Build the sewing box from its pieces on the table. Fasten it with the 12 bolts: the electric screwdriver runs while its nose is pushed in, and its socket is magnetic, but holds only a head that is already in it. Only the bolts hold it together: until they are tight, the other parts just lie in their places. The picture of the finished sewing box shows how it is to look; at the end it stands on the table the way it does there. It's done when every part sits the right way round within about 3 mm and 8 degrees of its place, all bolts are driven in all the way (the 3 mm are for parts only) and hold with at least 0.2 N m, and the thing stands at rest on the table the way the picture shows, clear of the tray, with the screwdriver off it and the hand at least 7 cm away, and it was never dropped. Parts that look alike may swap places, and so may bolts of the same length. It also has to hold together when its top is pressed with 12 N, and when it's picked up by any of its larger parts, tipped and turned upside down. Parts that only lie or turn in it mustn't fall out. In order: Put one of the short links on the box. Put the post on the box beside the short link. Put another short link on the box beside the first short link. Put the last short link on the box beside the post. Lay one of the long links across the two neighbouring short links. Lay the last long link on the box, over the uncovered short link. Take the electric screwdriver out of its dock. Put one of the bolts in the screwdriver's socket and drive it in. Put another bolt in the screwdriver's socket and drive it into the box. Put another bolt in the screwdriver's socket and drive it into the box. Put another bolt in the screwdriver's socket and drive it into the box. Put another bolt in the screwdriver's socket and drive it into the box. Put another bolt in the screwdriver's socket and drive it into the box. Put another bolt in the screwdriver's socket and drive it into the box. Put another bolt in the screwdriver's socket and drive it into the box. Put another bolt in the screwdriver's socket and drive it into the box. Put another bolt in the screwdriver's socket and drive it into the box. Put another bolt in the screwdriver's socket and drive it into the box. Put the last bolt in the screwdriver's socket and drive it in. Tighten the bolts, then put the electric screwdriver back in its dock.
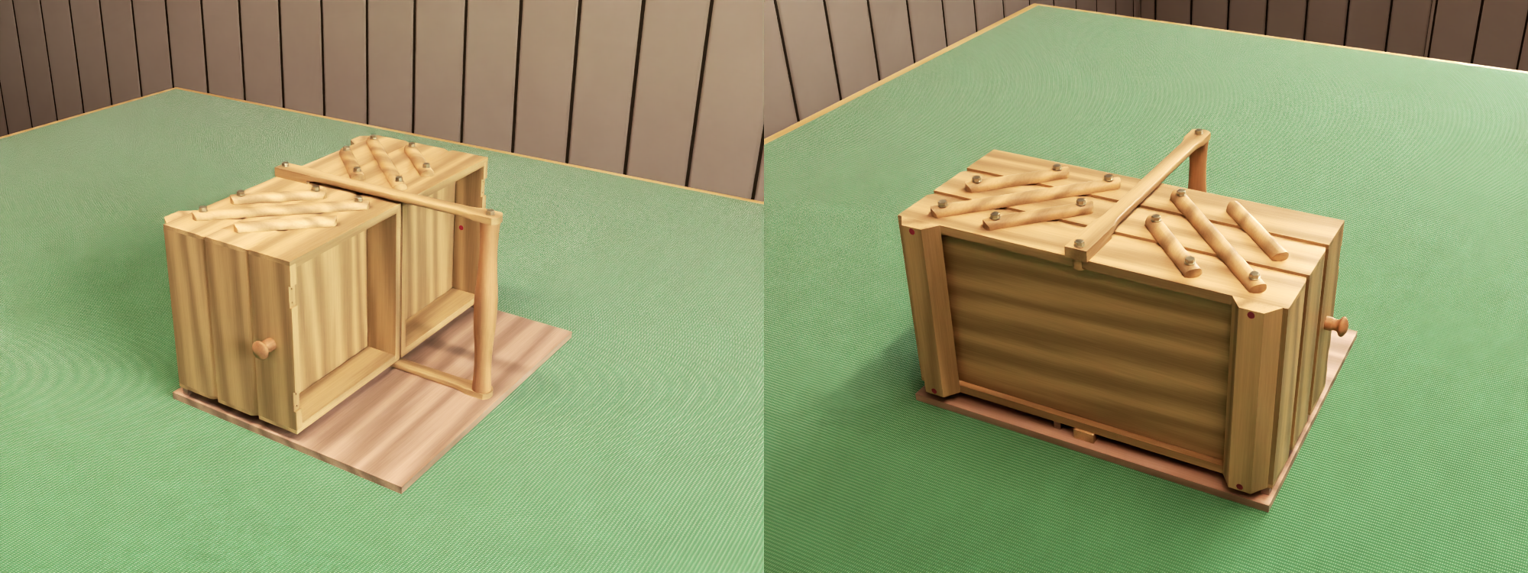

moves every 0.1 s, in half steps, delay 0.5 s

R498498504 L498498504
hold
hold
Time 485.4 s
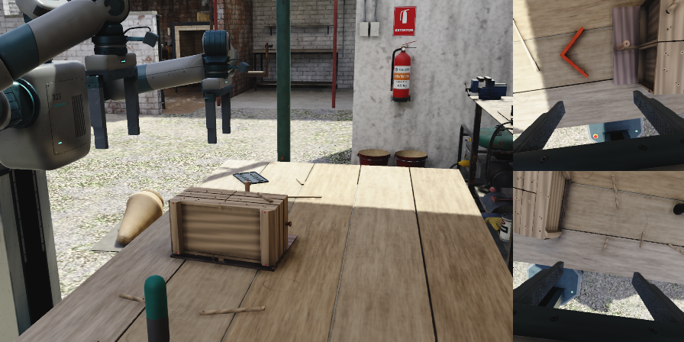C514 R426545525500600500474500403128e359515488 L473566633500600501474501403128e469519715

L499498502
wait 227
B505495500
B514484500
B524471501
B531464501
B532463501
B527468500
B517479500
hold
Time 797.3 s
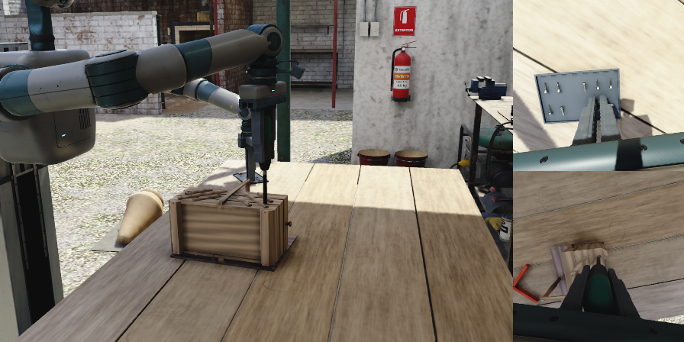C514 R503564553500600500443500418033e431511508 L496630739499600501540501408007e425538777

L498500499500500500493
hold
L498500499
R496508498
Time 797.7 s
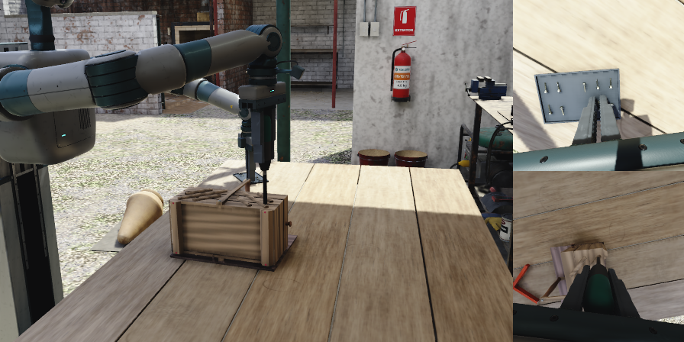C514 R503564553500600500443500418033e431511507 L496630738499600501540501408007e425538777

hold
hold
hold
R498508499
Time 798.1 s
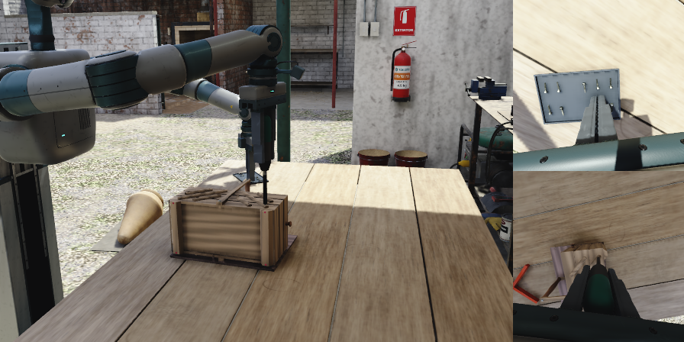C514 R503564553500600500443500418033e431511508 L496630738499600501540501408002e425538777

hold
hold
hold
R498508499
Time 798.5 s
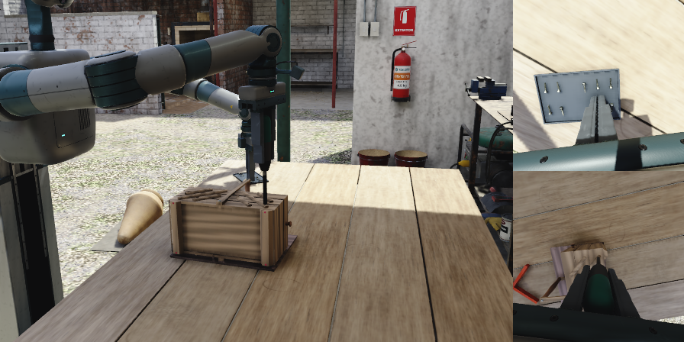C514 R502564553501600500443500418033e431511507 L496630738499600501540501408002e425538777

hold
hold
R496508498
hold
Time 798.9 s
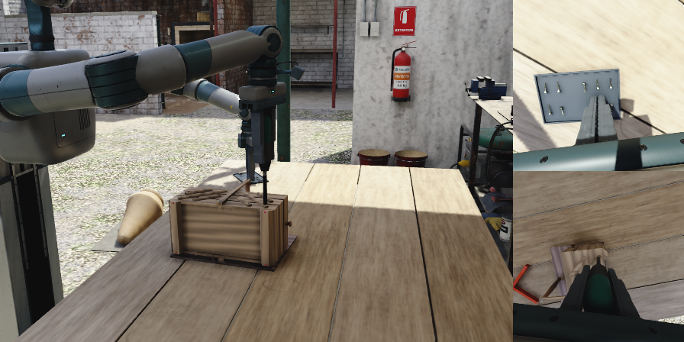C514 R503564553500600500443500418033e431511508 L496630738499600501540501408002e425538777

hold
hold
R498508499
hold
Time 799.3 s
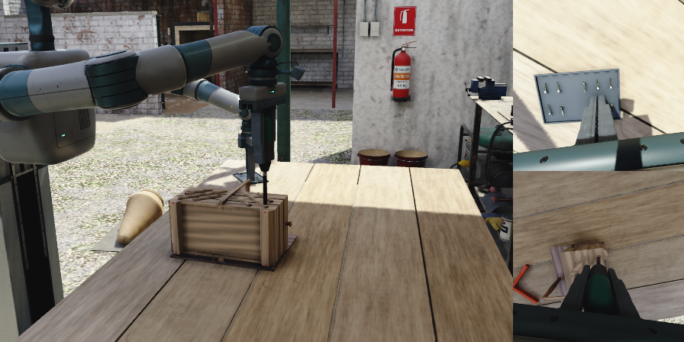C514 R503564553500600500443500418033e431512508 L496630738499600501540501408002e425538777

L496482498
L497458496498500499500
L498424481493496501500
R496508498 L497398461485492504500
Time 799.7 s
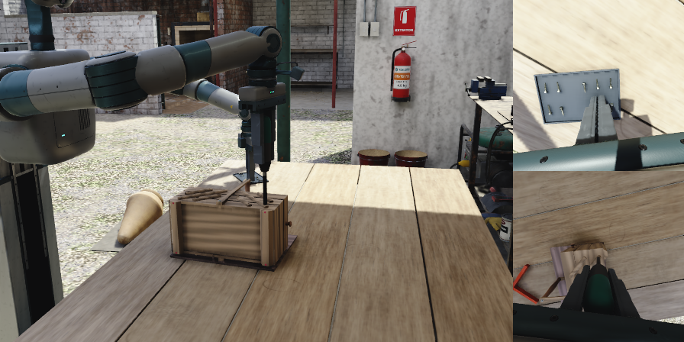C514 R502564553500600500443500418033e431512507 L496630738499600501540501408002e425538777

L495396429476484508500
L493410399464478514500
L491432371455472518500
L492450356449470522500e530506484
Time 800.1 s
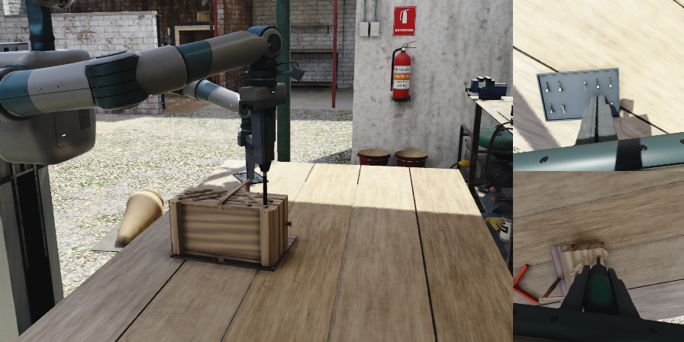C514 R503565553500600500443500418033e431512508 L496623737500600499541499409002e424536778

L489462348446468525500
L488466345447468527500
L487466347446468529500
L489464348447470532500
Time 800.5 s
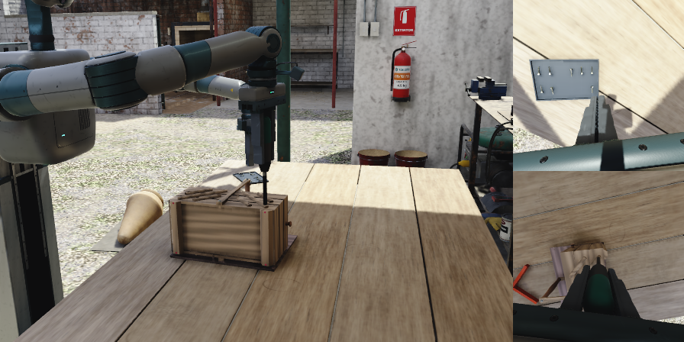C514 R502565553501600500443500418033e431512507 L496611724495598483551488415002e425534778

L490464351448470535500
L490464351449472537500
L489464353448474539500
L489464353449476542500
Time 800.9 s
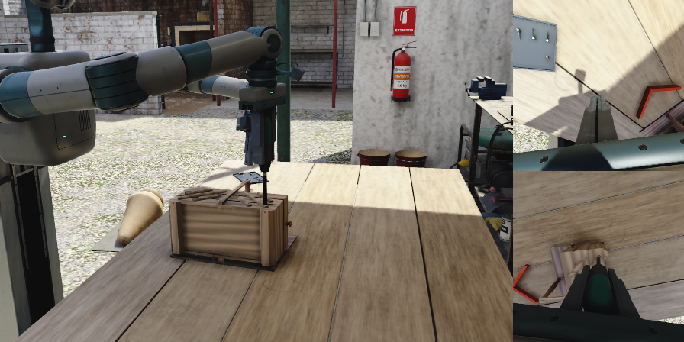C514 R503565553500600500443500418033e431512508 L494605697486586451569473433002e430536775

L491464353448478544500e539554457
L493462354450482544500
L495460355451484545500
L494460357451486545500
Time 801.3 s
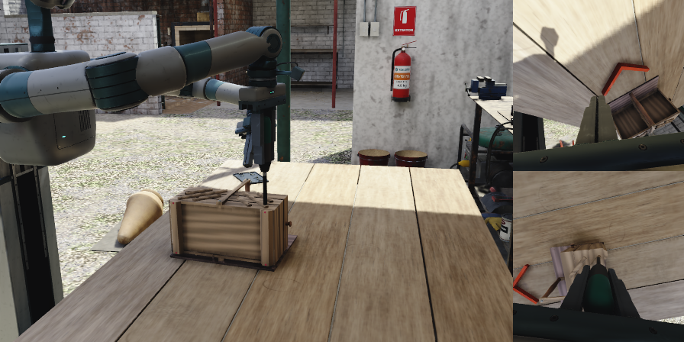C514 R503565553500600500443500418033e431512508 L492599673480565427584473453002e435542770

L492462361454488544500
L489466363458492540500
L486474382469494532500e531566437
L485482404480498519500
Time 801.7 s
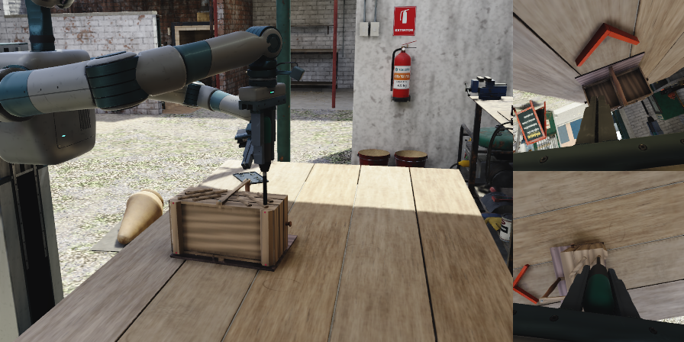C514 R502565553500600500443500418033e431512507 L491594653475540412592482466002e442551763

L486490438491498509500
hold
R498508499 L495498487
hold
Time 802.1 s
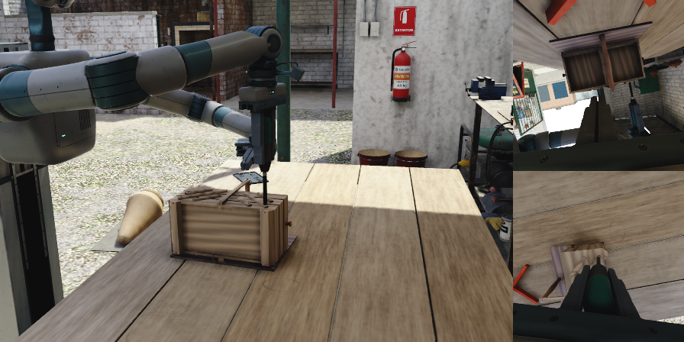C514 R503565553500600500443500418033e431512507 L490588629474510404596498474002e447564753

hold
hold
hold
hold
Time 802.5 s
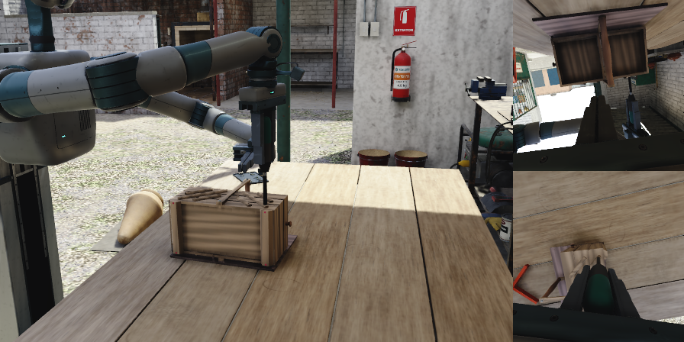C514 R502565553500600500443500418033e431512508 L489587623474507404597500474002e449567749

hold
hold
hold
hold
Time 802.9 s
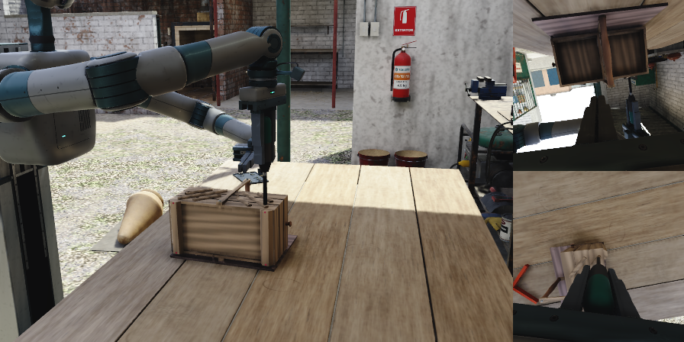C514 R503565553500600500443500418033e431512508 L489587623474507404597500474002e449567749

hold
hold
hold
hold
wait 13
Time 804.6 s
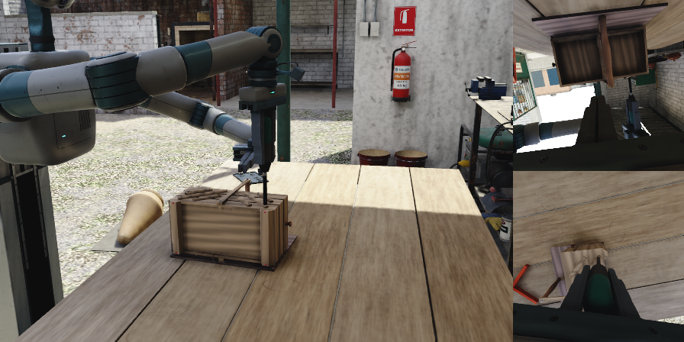C514 R503565553500600500443500418033e431512508 L489587623474507404597500474002e449567749

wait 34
R496494498
R496470498
R496450513
R491434538 L496498498
R482434574e516446541
R477454602
R474474618
R472486626
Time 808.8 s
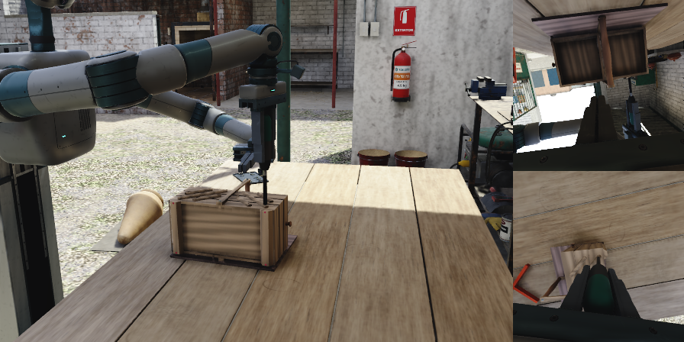C514 R503562553500600500443500418033e431510508 L489588623474507404597500474002e449567749

R471488628e531482569
R471488628
R471486628
R471486628
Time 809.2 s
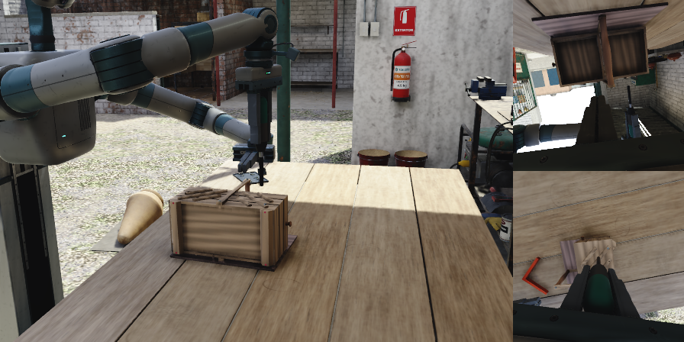C514 R500554567500600500443500418033e434503515 L489587623474507404597500474002e449567749

R473486629
R472488626
R470490626
R472490622
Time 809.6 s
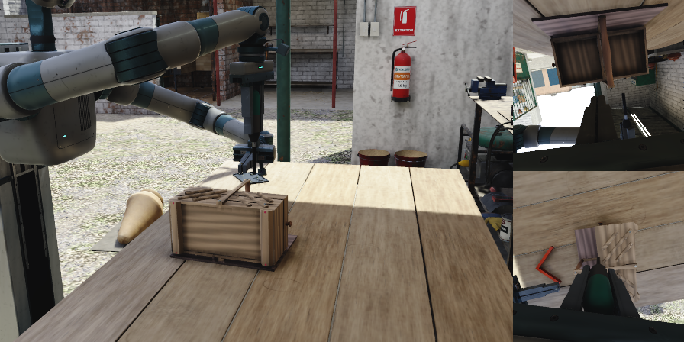C514 R496553588500600500443500418033e439500526 L489587623474507404597500474002e449567749

R474500603
R482514574
R487522540
hold
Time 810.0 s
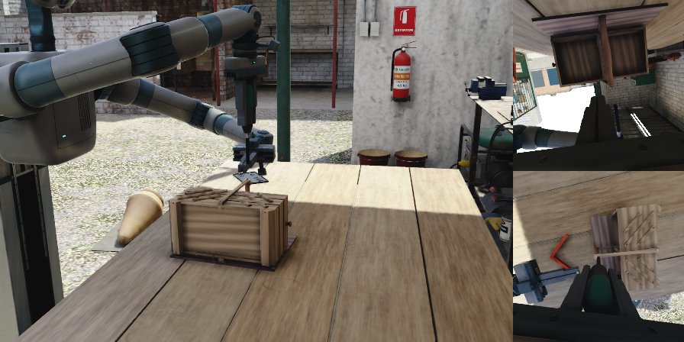C514 R491551611500600500443500418033e443498540 L489587623474507404597500474002e449567749

hold
L496496498
hold
hold
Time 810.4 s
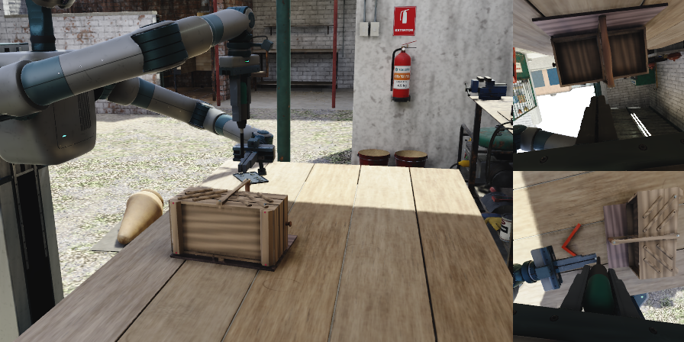C514 R489553623500600500443500418033e446498550 L489587623474507404597500474002e449567749

L498498499
hold
hold
hold
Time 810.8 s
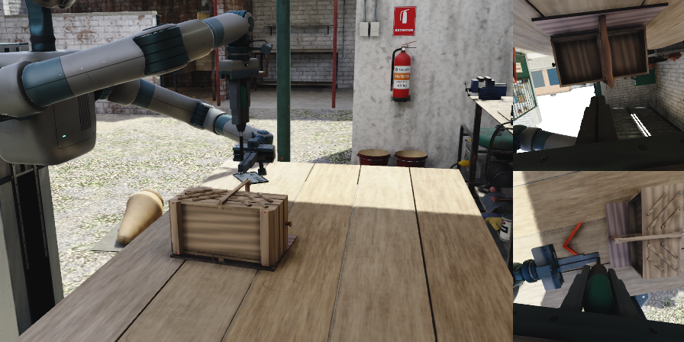C514 R489554623500600500443500418033e446499550 L489587623474507404597500474002e449567749

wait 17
R498502499
R498508499
R498514499
R498514499
R496514498
R496516498
R496516498
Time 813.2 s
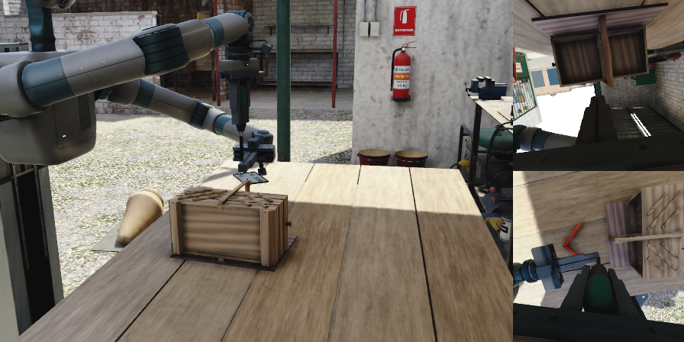C514 R489554623500600500443500418033e446499550 L489587623474507404597500474002e449567749

R497516496
hold
R499510497
R498508499
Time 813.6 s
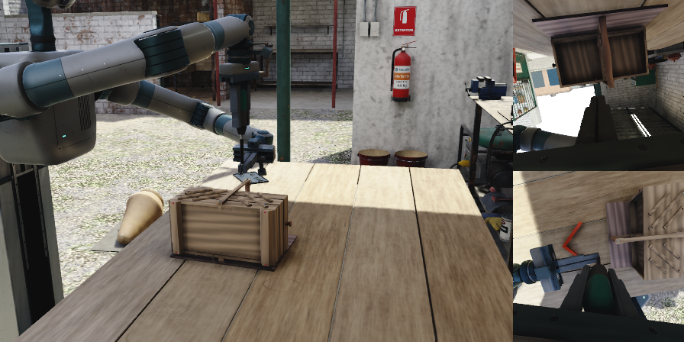C514 R489557623500600500443500418033e446501550 L489588623474508404597500474002e449567749

R497506501
R496506500
hold
R495502497
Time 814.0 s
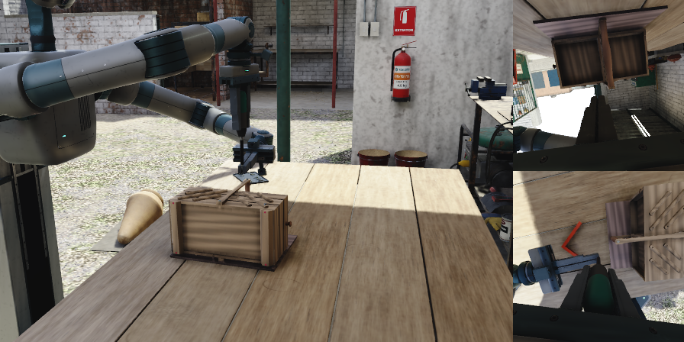C514 R489558623500600500443500418033e446501550 L489588623474509404597500474001e449566749

R497498496
R497494496
R499492497
R498492499
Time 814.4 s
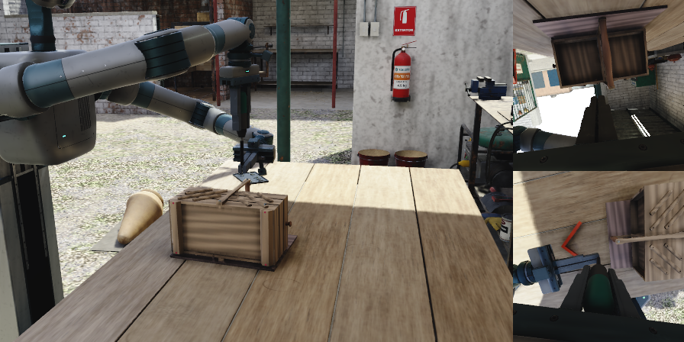C514 R489558624500600500443500418033e447502550 L489588623474508404597500474002e449566749

hold
hold
hold
hold
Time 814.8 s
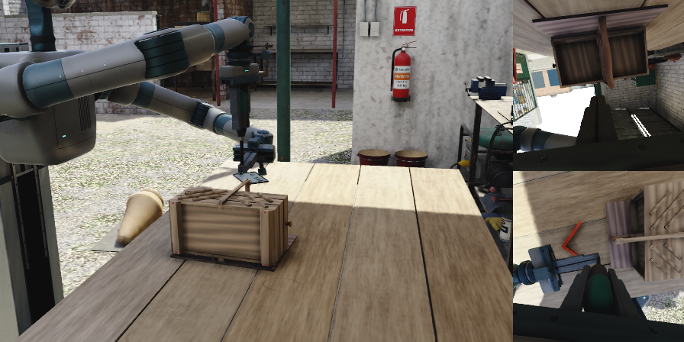C514 R489557623500600501443500418033e446501550 L489588623474508404597500474001e449566749

hold
hold
hold
hold
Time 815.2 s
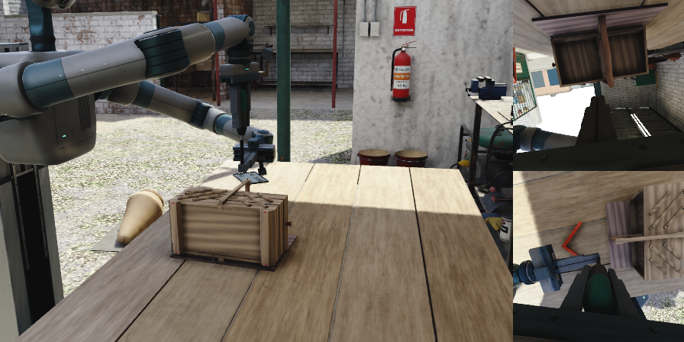C514 R489557623500600500443500418033e446501550 L489587623474508404597500474001e449566749

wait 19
L496498498500500500515
L496498498500500500508
hold
hold
L498498504
R496492498 L500498509
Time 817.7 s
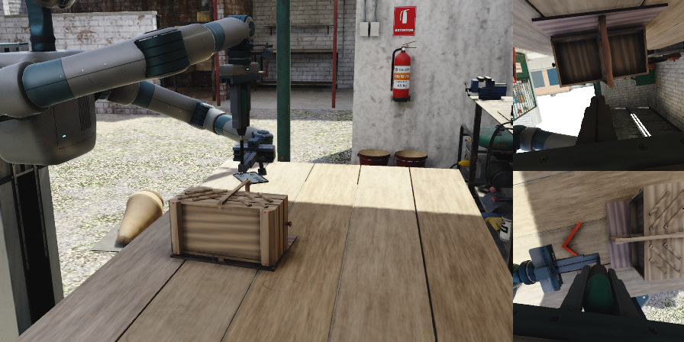C514 R489557623500600500443500418033e446501550 L489588623474508404597500474006e449567749

R498482490 L501498521
R498470477 L504498533
R501466452 L506500547503500495500
R503474421 L506506561511500487500
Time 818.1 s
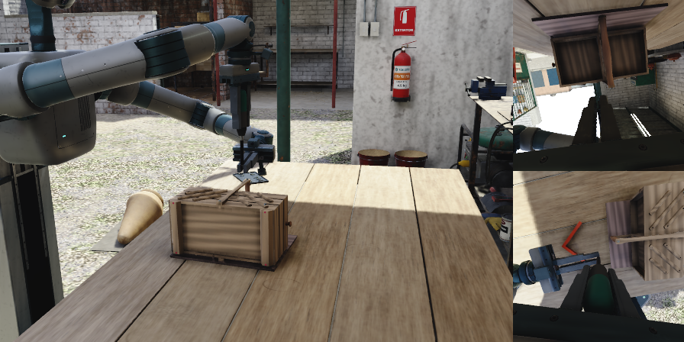C514 R489557623500600500443500418033e446501550 L489588623474507404597500474007e449567749

R505486393 L506514579519502478500
R505494376 L505522600528504469500
R506498369 L507528619535508464500e474432554
R506498369 L507530632539510461500
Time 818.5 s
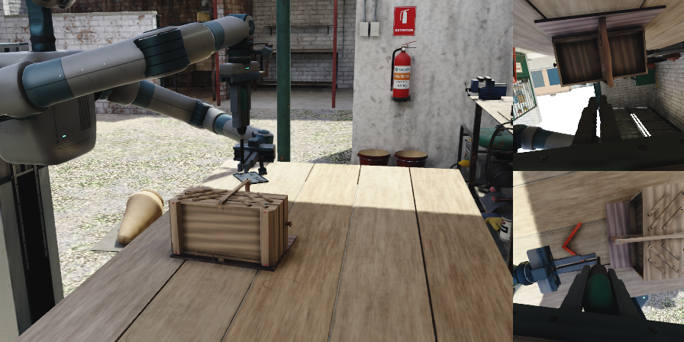C514 R489555622500600500443500418033e446499548 L489588626474507404597500474007e447566751

R506500369 L508530639540512459500
R506500368e463508415 L507530641539512461500
R506500368 L507530641541514462500
R506498368 L507530641541516462500
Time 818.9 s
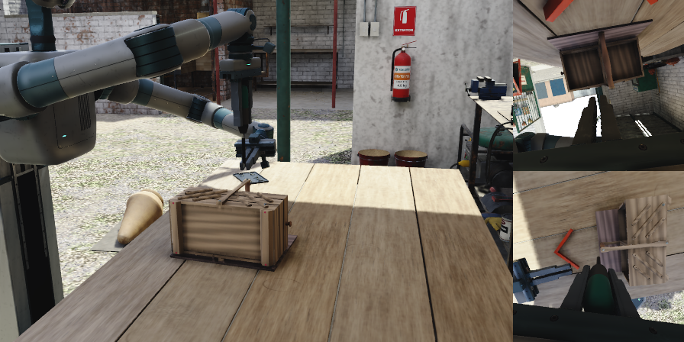C514 R491553603500600501443501418033e442500534 L491591642475524406596489472007e443558759

R505498371 L509530642542520463500
R504500373 L508530644542520465500
R502508390498500499500 L510530645543522465500
R502520419 L510528645543522467500
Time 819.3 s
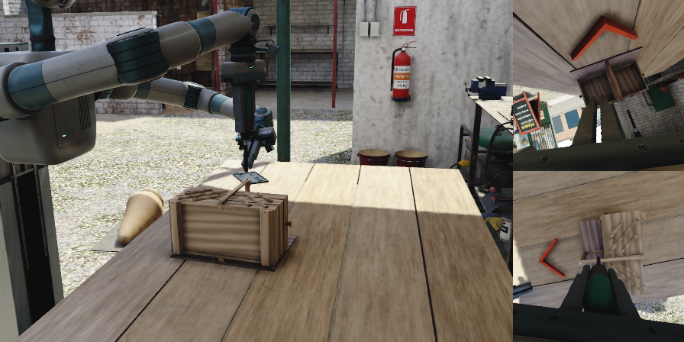C514 R492554584500600501443501418033e436501519 L492596662477545414591477464007e437548768

R499524451 L512528644542524469500
L512528646543526470500
L512526646544528473500e482474514
L511524647544528473500
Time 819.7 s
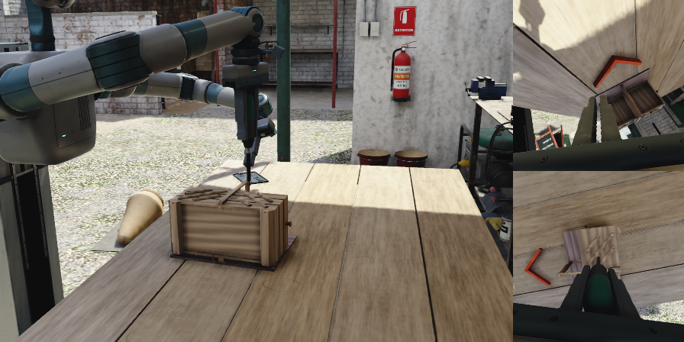C514 R494554562500600501443501418033e429503507 L494602688482570431579469447007e431541773

L511522647545530475500
L509520647546530478500
L510522645545530480500
L511526647546530482500
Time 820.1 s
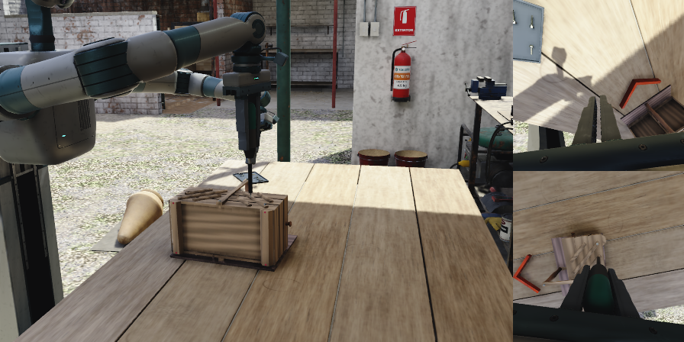C514 R494558556500600500443500418033e427506504 L497606712487586452565471430007e427537777

L508542635543528485500
L507564614537524487500
L504578580527518491500
L501578545516510494500
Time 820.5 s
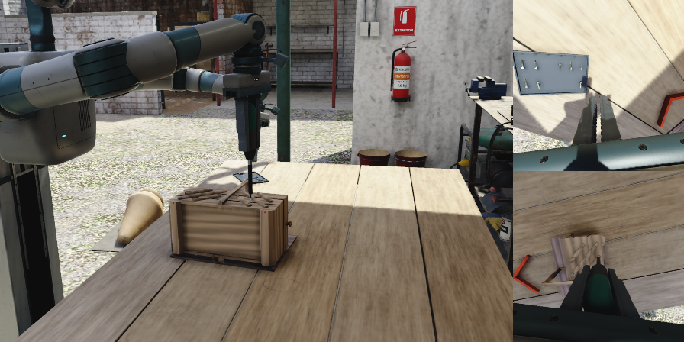C514 R494558555500600500443500418033e427506504 L499610736493597476549482415007e423533779

L499560520
L497536505
L497514501
hold
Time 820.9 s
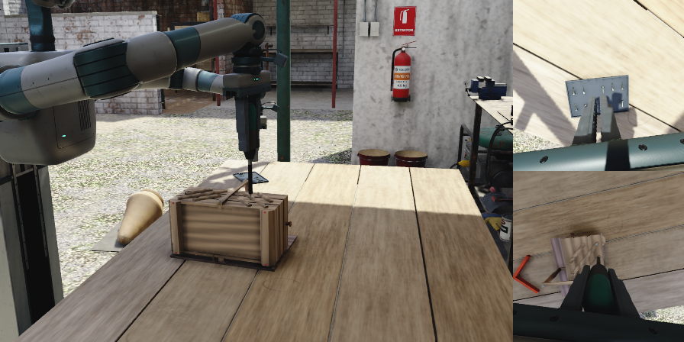C514 R494558556500600500443500418033e427506504 L500617754498600495537496407007e421534780

hold
hold
hold
hold
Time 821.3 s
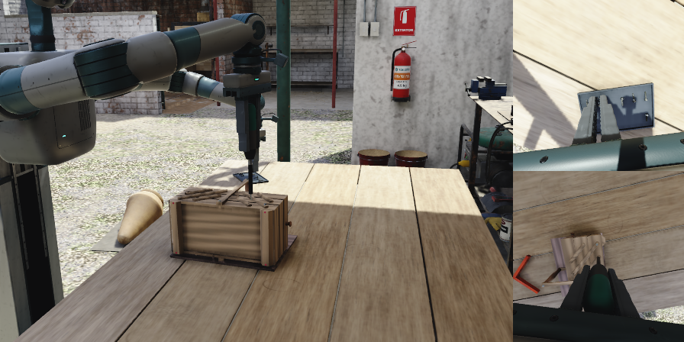C514 R494558556500600500443500418033e427506504 L500627758499600500534500406007e421536779

hold
hold
hold
hold
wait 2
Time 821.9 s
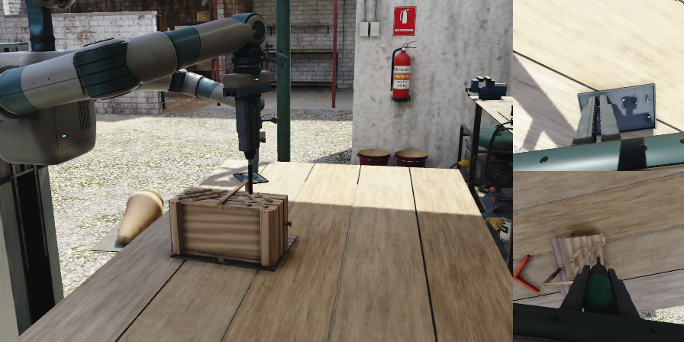C514 R494558556500600500443500418033e427506504 L500627758499600500534500406007e421536780

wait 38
R496498498 L498498499
R493500501 L498504499
R490502502 L500510500501502498500
R489504504 L500512500
R490504502 L498512499
hold
hold
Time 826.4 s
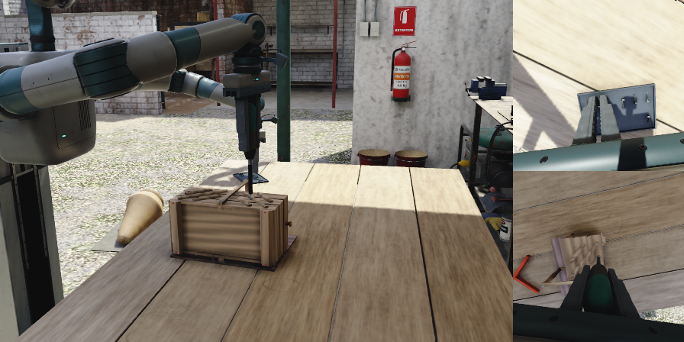C514 R494558556500600500443500418033e427506504 L500628758499600500534500406007e422536779

hold
R496496500 L498498499
hold
hold
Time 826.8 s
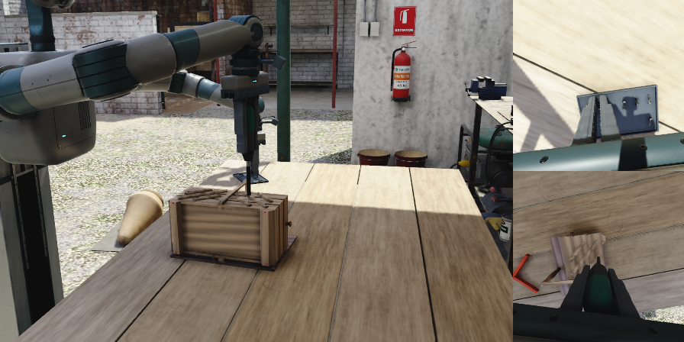C514 R493559556500600500443500418033e427507503 L501630758500600500533501406007e422536779

hold
hold
hold
hold
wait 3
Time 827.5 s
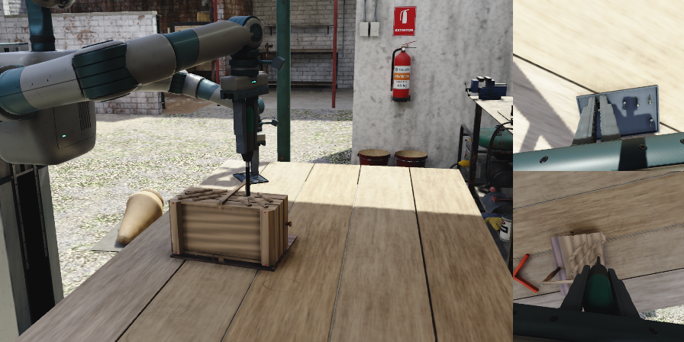C514 R492559556500600500443500418033e427507503 L501630758500600500533501406007e422537779

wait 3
R498500499
R498504499
R498508499
R498506499
R498504499
R498504499
R496504498
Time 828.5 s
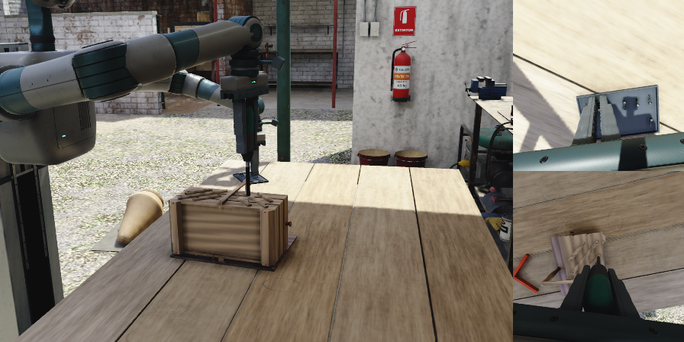C514 R493559556500600500443500418033e427507503 L501630758500600500533501406007e422537779

R496504498
R496504498
R496504498
R496504498
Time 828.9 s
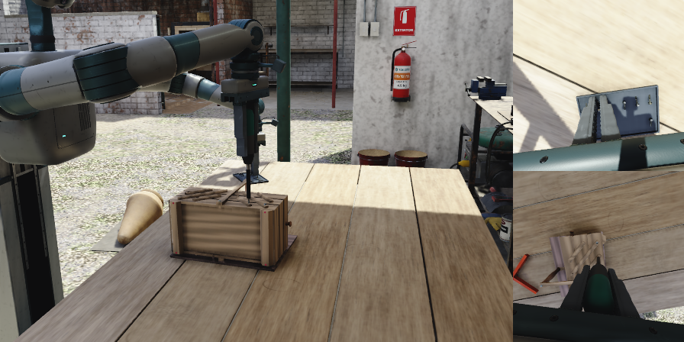C514 R493561556500600500443500418033e427508503 L501630758500600500533501406007e422537779

R496504498
hold
hold
hold
